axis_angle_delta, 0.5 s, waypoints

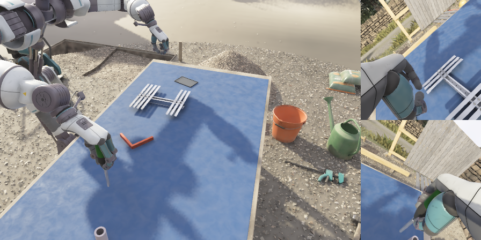R 806 -684 330, 17 -8 -98, 96 -22 19, 21, tips 21 37 153, 33 79 154, 9 79 154. L 618 299 283, 0 0 -100, -97 25 0, 0, tips 24 -45 133, 27 -72 135, 9 -54 92. Base. Camera 1232 -1219 968, -24 77 -59, 95 31 2

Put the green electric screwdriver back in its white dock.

right position: 1.5 -9.5 -2.9; rotation: -0.06 -0.03 -1.00 12.1; gripper: 0.6; thumb: 0.2 2.4 -0.8; index: -0.2 -1.2 -0.4; middle: 0.0 -1.1 -0.5
left position: 0.0 0.0 0.0; gripper: 0.0; thumb: 0.0 0.0 0.0; index: 0.0 0.0 0.0; middle: 0.0 0.0 0.0
base: 0.0 0.0 0.0
